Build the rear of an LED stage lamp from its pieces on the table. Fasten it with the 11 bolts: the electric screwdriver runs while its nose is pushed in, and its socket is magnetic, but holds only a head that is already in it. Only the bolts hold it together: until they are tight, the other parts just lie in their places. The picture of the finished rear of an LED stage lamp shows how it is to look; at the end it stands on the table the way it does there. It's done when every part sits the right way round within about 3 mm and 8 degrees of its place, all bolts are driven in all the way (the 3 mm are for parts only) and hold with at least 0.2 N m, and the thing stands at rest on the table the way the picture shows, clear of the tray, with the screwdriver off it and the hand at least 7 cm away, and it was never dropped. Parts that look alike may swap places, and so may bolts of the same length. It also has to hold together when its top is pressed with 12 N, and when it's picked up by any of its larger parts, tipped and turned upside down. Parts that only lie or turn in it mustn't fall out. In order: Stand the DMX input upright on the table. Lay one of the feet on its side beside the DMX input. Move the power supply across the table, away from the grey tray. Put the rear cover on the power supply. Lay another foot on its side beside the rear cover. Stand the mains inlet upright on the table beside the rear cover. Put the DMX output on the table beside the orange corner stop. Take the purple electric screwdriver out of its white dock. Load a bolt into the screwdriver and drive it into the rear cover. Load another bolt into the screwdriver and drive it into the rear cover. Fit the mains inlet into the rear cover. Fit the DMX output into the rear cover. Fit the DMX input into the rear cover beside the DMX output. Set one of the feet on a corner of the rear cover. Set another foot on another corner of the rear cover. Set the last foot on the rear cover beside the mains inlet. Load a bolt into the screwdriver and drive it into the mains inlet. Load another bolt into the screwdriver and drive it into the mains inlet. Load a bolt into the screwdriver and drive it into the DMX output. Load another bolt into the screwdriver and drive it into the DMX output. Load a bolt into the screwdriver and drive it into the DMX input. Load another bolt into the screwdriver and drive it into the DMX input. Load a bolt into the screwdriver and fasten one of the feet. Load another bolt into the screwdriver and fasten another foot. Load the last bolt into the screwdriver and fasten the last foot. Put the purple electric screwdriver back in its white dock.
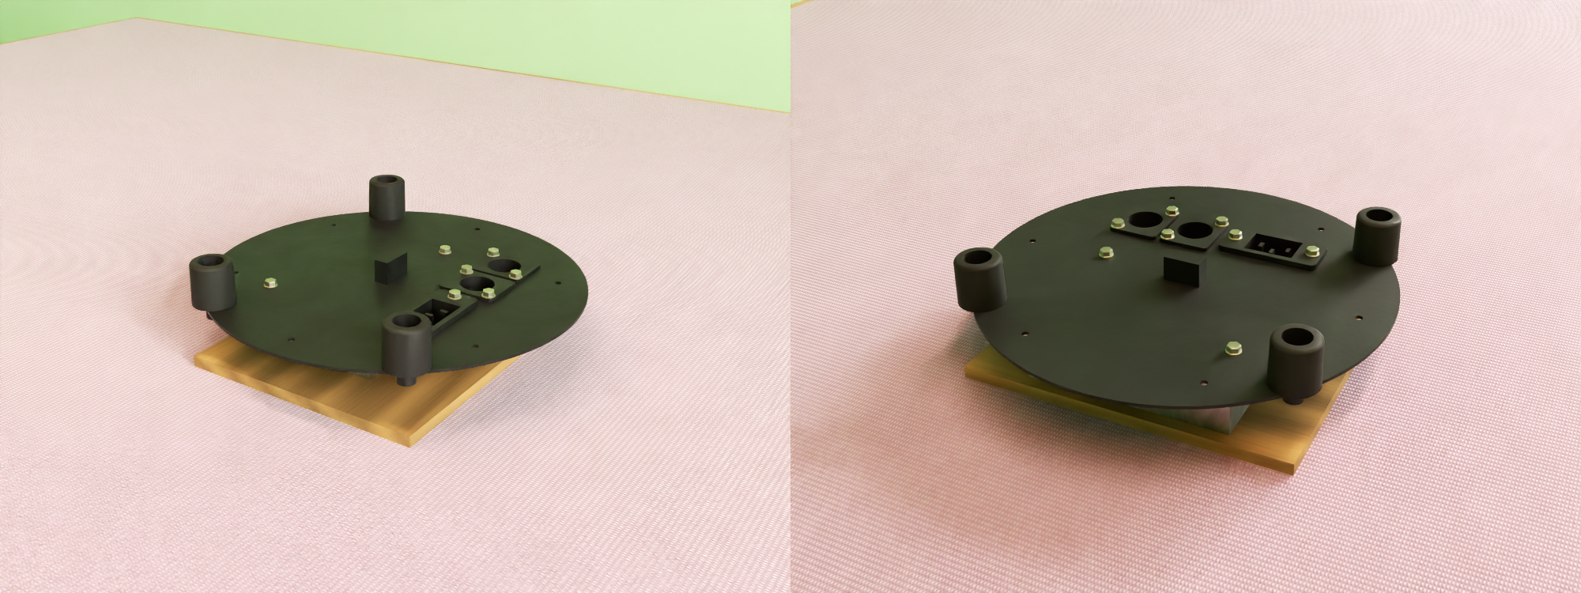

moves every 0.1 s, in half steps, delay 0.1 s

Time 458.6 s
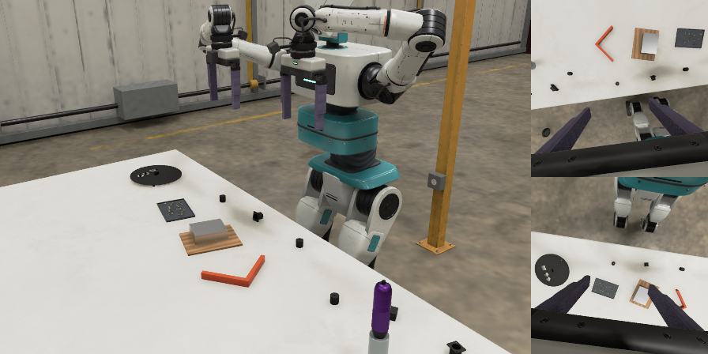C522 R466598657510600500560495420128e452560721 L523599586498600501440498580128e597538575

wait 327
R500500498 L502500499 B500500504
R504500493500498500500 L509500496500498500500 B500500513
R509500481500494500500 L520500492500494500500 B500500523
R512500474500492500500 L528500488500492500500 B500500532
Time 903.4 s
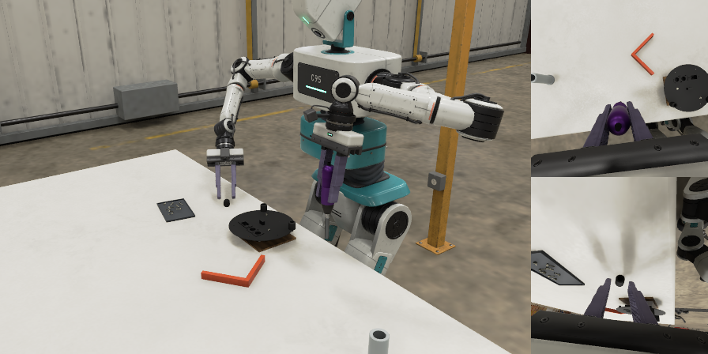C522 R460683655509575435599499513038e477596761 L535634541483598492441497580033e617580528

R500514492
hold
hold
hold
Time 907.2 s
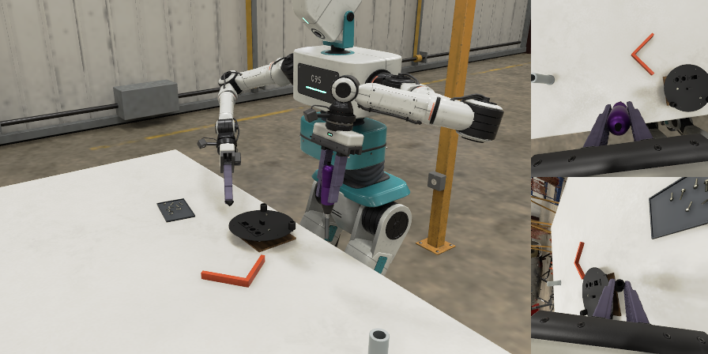C522 R468668622496571430463564567021e464604745 L535634541483598492441497580033e617581527

R505492460497444557500
R505494460497444557500
R506492458494444558500
R508492459494444558500
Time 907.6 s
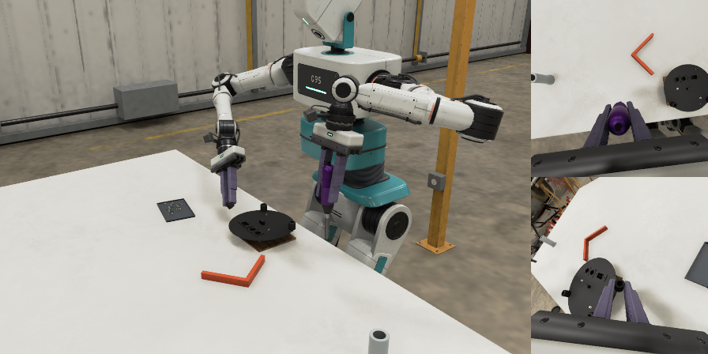C522 R471667614497568427420542543021e459605736 L535634541483598492441497580033e616581527

R507492461495444556500e478488456
R506494465495444556500
R505498470496450552500
R506508475496466536500
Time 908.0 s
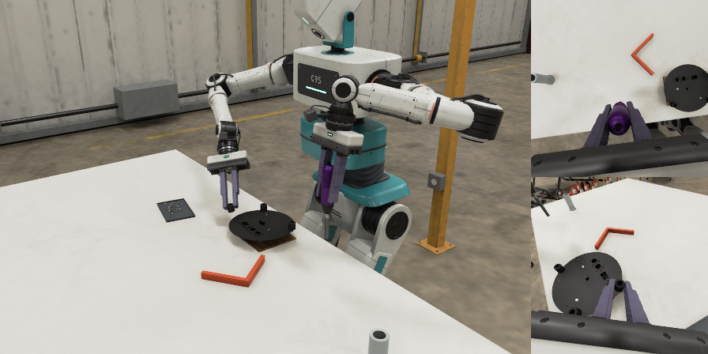C522 R475667607500564423400500500021e455603727 L535634541483598492441497580033e617581527

R504516482497482520500
R502520492500492508500
R500518498e498502491
R502510500
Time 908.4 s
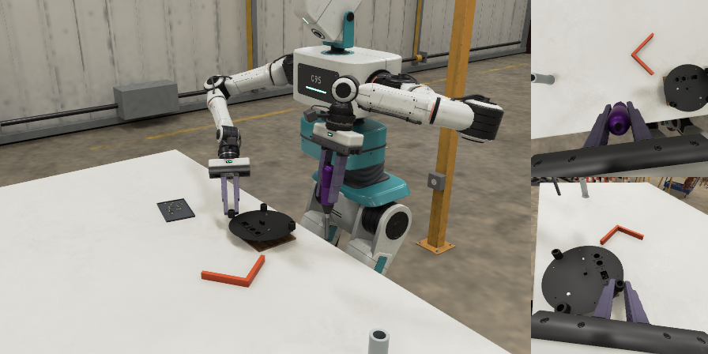C522 R475671605501564423400494494021e454604723 L535634541483598492441497580033e617581527

hold
R500500502
hold
hold
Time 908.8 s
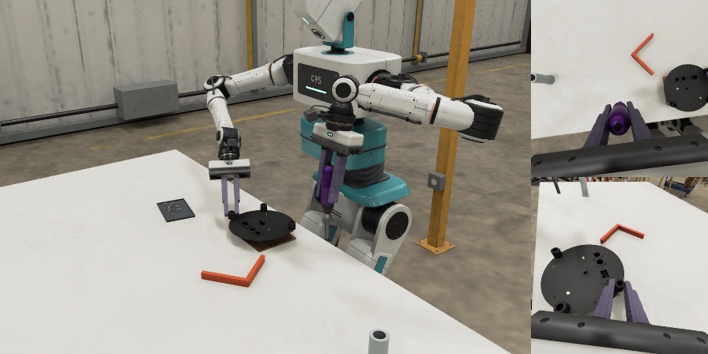C522 R475672605501564423400494494021e454604723 L535634541483598492441497580033e617581527

R500500500
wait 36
R502502500
R502508500
R502510500
R502506500
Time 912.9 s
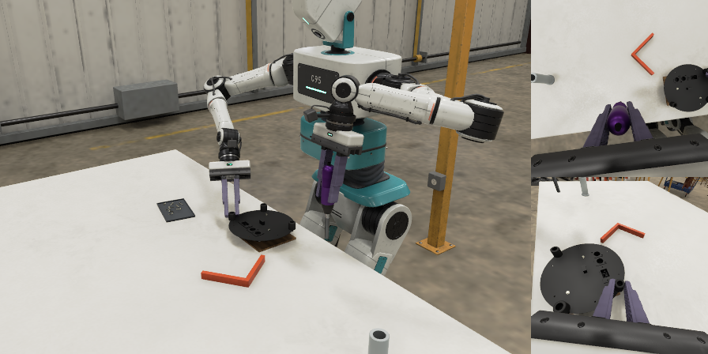C522 R476673605501564423400494494021e455605723 L535634541483598492441497580033e617581527

R502502500
hold
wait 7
R500500500500500500514
R500500500500500500509
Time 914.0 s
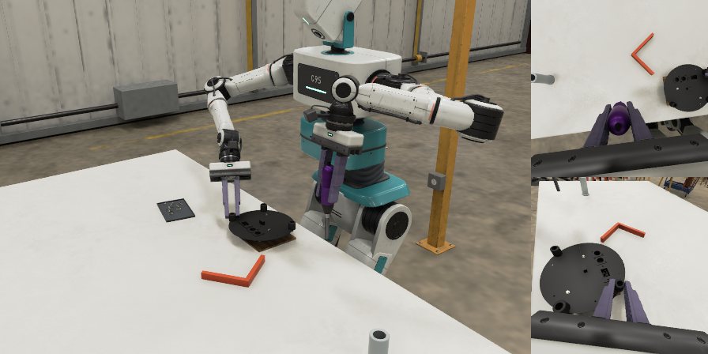C522 R476673605501564423400494494021e455605723 L535634541483598492441497580033e617581527

hold
hold
R500500500
hold
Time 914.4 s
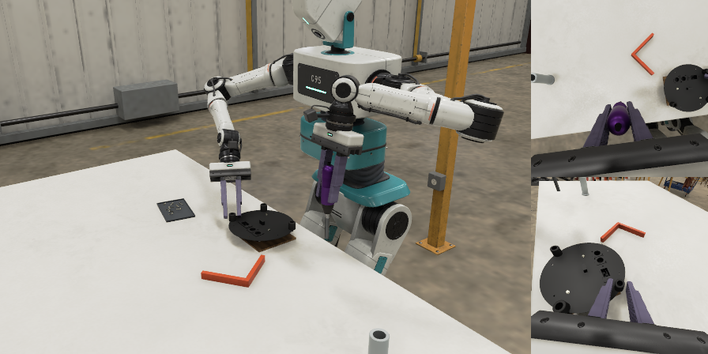C522 R476673605501564423400494494030e455605723 L535634541483598492441497580033e617581527

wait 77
R500496502
R500484508
R496472518501498502480
R483470529506492510500
R466476539514482518500
